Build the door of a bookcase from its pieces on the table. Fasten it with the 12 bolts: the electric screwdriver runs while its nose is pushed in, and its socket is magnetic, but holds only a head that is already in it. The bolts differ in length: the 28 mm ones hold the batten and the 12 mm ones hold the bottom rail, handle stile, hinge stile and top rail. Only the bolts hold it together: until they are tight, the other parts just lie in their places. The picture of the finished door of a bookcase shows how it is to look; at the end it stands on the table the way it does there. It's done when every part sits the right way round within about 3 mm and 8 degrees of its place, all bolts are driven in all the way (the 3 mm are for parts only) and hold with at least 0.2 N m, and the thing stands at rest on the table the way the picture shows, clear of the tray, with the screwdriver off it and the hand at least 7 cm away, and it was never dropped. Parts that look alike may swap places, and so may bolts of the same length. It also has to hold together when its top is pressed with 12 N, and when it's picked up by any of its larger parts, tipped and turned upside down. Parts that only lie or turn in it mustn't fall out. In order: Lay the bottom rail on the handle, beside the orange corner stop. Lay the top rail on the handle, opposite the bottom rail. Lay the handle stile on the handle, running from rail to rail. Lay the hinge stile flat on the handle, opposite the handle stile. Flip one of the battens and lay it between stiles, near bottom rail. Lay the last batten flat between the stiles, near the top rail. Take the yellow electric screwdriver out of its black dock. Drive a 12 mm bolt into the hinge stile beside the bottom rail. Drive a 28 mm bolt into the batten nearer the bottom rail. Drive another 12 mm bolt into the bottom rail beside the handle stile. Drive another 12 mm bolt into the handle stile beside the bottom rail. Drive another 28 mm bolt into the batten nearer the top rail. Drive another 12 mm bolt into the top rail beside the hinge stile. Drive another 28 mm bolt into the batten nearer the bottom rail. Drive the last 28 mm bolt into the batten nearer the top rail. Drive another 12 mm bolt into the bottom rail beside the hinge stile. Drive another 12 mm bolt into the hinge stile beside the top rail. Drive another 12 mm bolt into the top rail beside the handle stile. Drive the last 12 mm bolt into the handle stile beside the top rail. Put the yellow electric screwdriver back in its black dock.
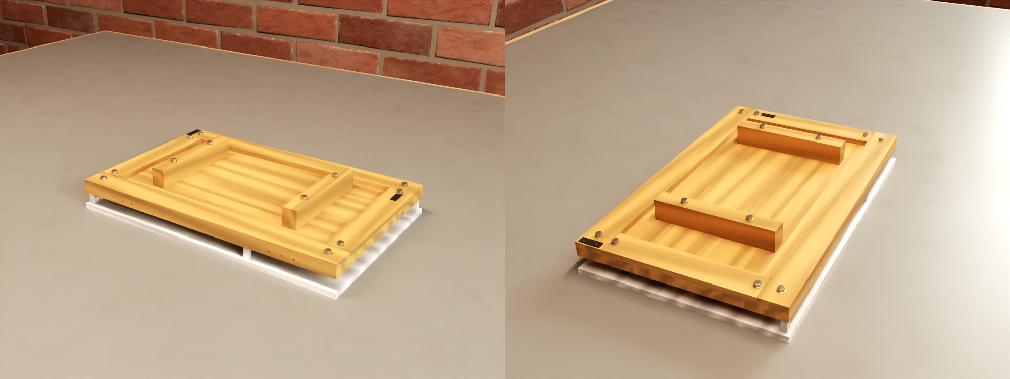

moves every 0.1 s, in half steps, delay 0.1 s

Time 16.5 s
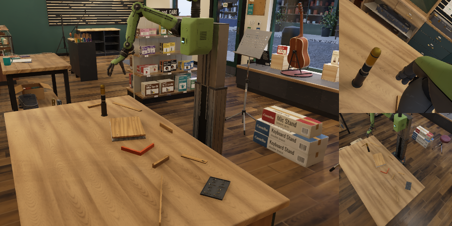C521 R412620785500600500413500451096t515488623i521606624m504606625r487607622e450508828

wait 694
Ri498500500m500488501r500494501
Ri496500500m500457488r500467498
Ri495500500m502442464r502439474
Rm502457455r502446453
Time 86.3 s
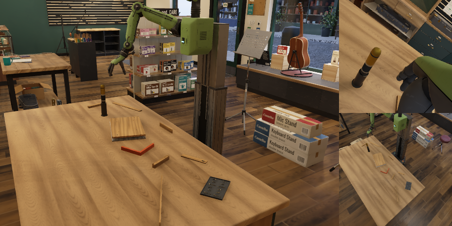C521 R412620785500600500413500451087t515488623i518605624m504574620r487583622e450508828

Ri498500500m502481466r504472451
Rr501493474
Rm500498493
Rm500500496r500500495
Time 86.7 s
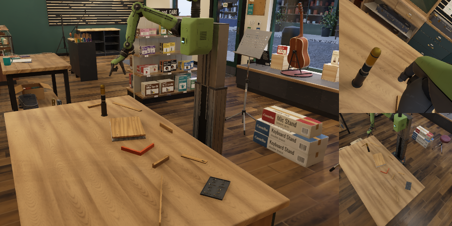C521 R412620785500600500413500451071t515488623i515605624m506543578r490540570e450508828

hold
hold
hold
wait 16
B493500500
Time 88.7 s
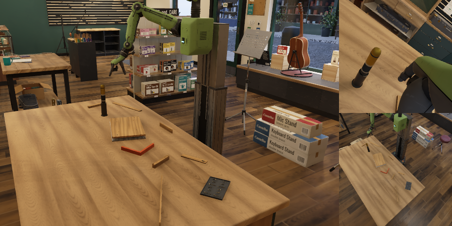C521 R412620785500600500413500451072t515488623i515606624m506544575r490540566e450508828

B480500500
B469500500
B470500500
B482500500
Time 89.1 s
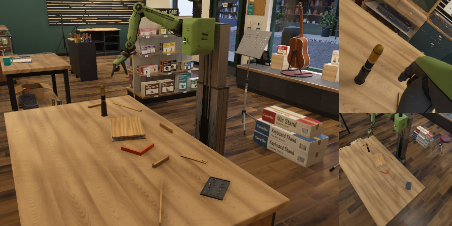C521 R417620788500600500413500451072t515488623i515606624m506544575r490540566e456508832

R497500497 B495500502
R485506485 B501500508
R488504477503498497500 B501500516
R502494473504496498500 B501500524
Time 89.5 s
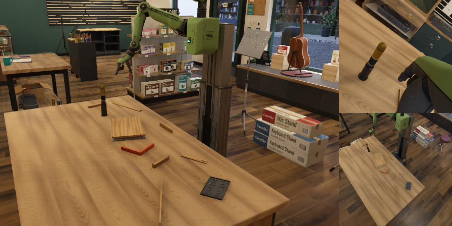C521 R422620789500600500413500450072t515488623i515606624m506543575r490540566e459508833

R510488472504494500500 B500500530
R507490469504494500500 B500500537
R499496466504496498500 B500500543
R499498466504496498500 B500500549
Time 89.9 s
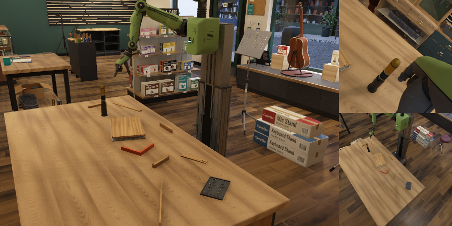C521 R423618771500600502420502440072t515488623i515606624m506543575r490540566e455505814

R503494475 B500500555
R508488488500496500500 B500500561
R510484494500494500500 B500500566
R507488497500494500500 B500500570
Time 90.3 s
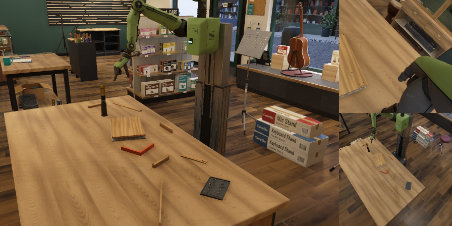C521 R426617743500600504432503427072t515488623i515606624m506543575r490540566e452502789

R505492496500496500500 B500500574
R505492496500496500500 B500500578
R506490498500496500500 B500500582
R506492500500496500500 B500500584
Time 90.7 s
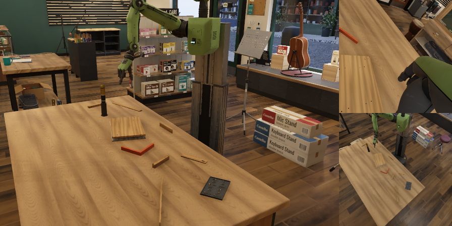C521 R438615713499600505452504412072t515488623i515606624m506544575r490540566e453501764

R506494500 B500500586
R504496500500498500500 B500500587
R503496501 B500500589
R503496501502498499500 B500500589
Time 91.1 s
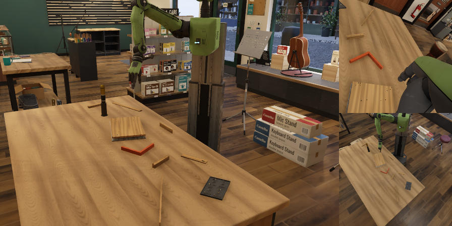C521 R459614683498600504477504403072t515488623i515606624m506544575r490540566e460500736

B500500589
R502498499500500500500 B500500587
B500500586
R500500500 B500500584
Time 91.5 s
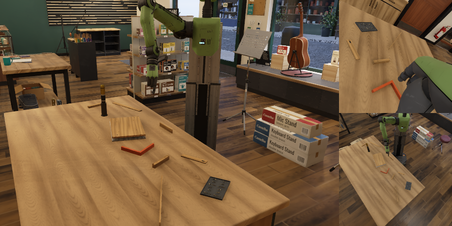C521 R488614658497600504503504400072t515488623i515606624m506544575r490540566e475499710

R498502501500502500500 B500500582
R496502500 B500500578
R496504500500502500500 B500500574
R496506500498504501500 B500500570
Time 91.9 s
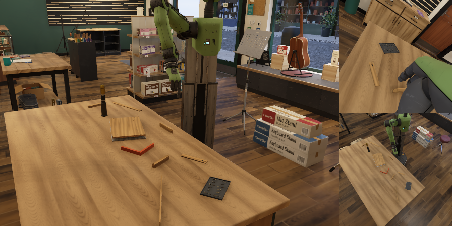C521 R518614641497600504526504403072t515488623i515606624m506544575r490540566e494500689

R496506500 B500500565
R495508498500504500500 B500500559
R494508496500504500500 B500500554
R495508498500504500500 B500500549
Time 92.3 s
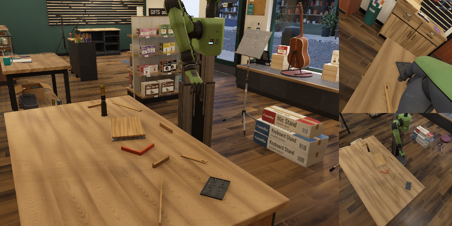C521 R544616633496600502542504409072t515488623i515606624m506544575r490540566e512501675

R495508498498506501500 B500500543
R492510497497506499500 B500500536
R480508499499504498500 B500500528
R468504502498504496500 B500500521
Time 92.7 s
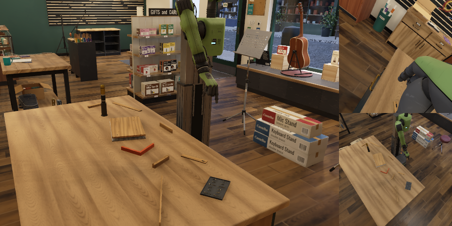C521 R562618630496600501550503413072t515488623i515606624m506544575r490540566e526503668

R464504502498504496500 B500500515
R466506501498504496500 B500500508
R470506500500504496500 B495500502
R475506502498504496500 B483500499
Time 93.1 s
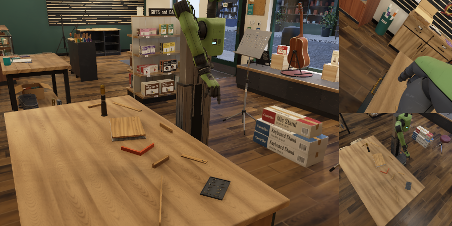C521 R563619630498600500551501414072t515488623i515606624m506544575r490540566e522505666

R480504504499504498500 B468500499
R484498509 B454500500
B446500499
B444500499
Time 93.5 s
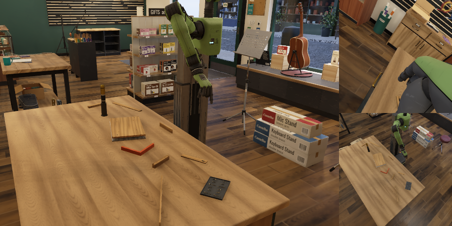C521 R553620639500600501549500413072t515488623i515606624m506544575r490540566e509508678

R500500500 B448500499
R503502497500500500500 B458500500
B472500500
B488500500
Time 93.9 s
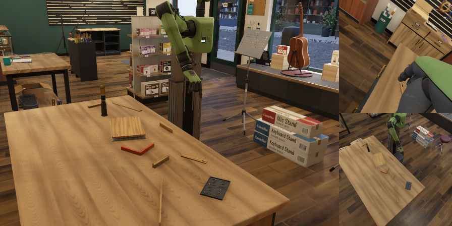C521 R542620659500600500549500413072t515488623i515606624m506544575r490540566e498508696

hold
hold
hold
hold
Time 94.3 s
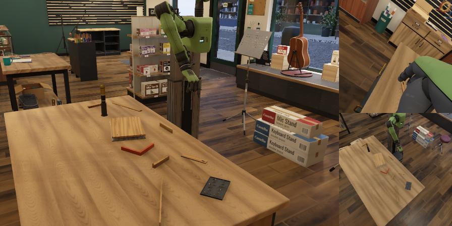C521 R541620661500600500549500413072t515488623i515606624m506544575r490540566e497508699

hold
hold
hold
hold
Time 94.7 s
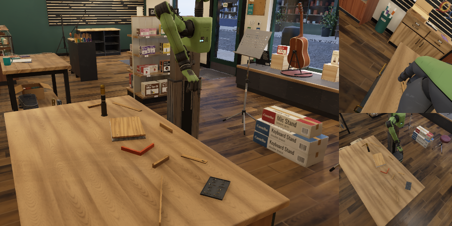C521 R540620661500600500549500413072t515488623i515606624m506544575r490540566e497508699

hold
hold
hold
R500502500
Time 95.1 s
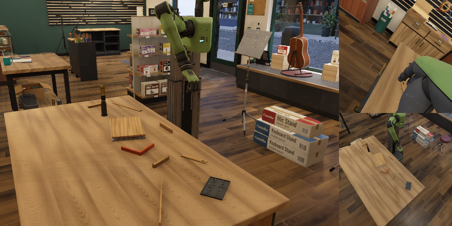C521 R541620661500600500549500413072t515488623i515606624m506544575r490540566e497508699

R502514499e500512500
R500530500e500530500
R500546500e500546500
R500554500e500554500
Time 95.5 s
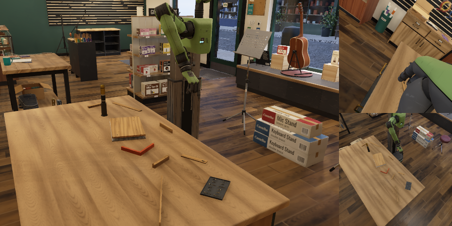C521 R541623661500600500549500413072t515488623i515606624m506544575r490540566e497511699

R502560499e500562500
R502562499e498566501
R504560498e495564504
R504550498e490558506
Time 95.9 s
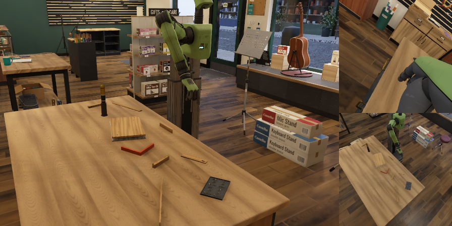C521 R540634661499600501549501413072t515488623i515606624m506544575r490540566e498521698

R504534498e488544507
R504516500
R503504501
hold
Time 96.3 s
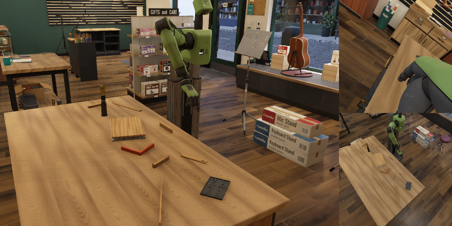C521 R541642661500600500549500413072t515488623i515606624m506544575r490540566e498530699

hold
hold
hold
hold
